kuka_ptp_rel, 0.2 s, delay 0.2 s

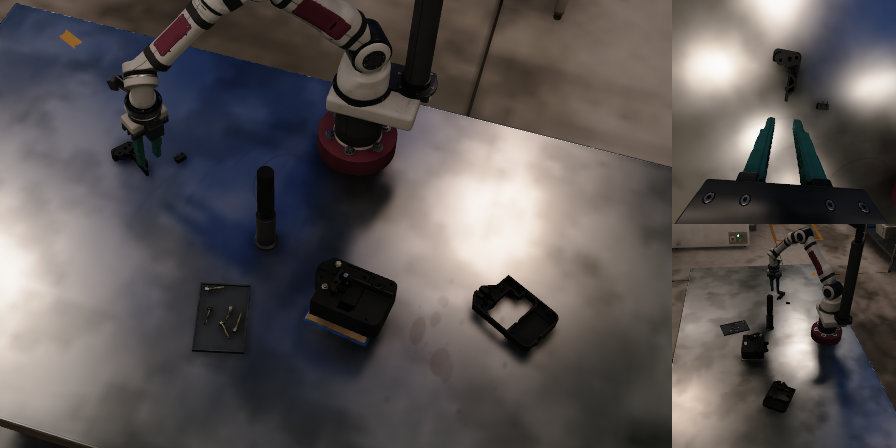R joints 54 39 95 -22 53 -120, 240 -370 90, -6 -7 -100, -85 53 2, 26. Camera 1371 277 1568, -59 -13 -80, -29 96 5

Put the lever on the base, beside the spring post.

PTP_REL {A1 2.94, A2 2.60, A3 -2.04, A4 1.34, A5 -1.05, A6 -2.29}
